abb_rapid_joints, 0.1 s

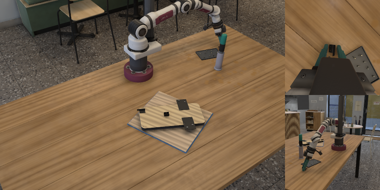R joints -90 74 43 -39 59 50, 71 614 14, 31 23 -92, 61 -80 0, 31. Camera 1183 -754 1045, -63 42 -65, 55 83 0
MoveAbsJ [-90.4,74.3,43.4,-39.3,59.5,50.2], vmax, fine, tool0;
g_MoveTo 31.3;

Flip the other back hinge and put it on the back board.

MoveAbsJ [-90.4,74.9,42.4,-39.0,59.9,49.5], vmax, fine, tool0;
g_MoveTo 31.9;
